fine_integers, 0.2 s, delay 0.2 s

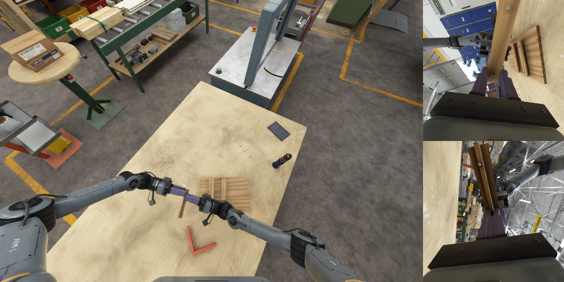R 279 124 154, 30 93 21, -46 -6 89, 5. L 303 144 168, -23 -95 -19, 46 7 -89, 28. Base. Head 0 64. Camera 222 0 931, 44 0 -90, 0 -100 0
27924,12371,15391,-986,16738,19409,459,30287,14428,16774,7768,21919,-19062,2770,0,0,0,19,11183

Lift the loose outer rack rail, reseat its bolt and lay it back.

27916,12372,15422,-994,16727,19412,1959,30297,14427,16770,7769,21928,-19047,0,7,9,0,38,11185
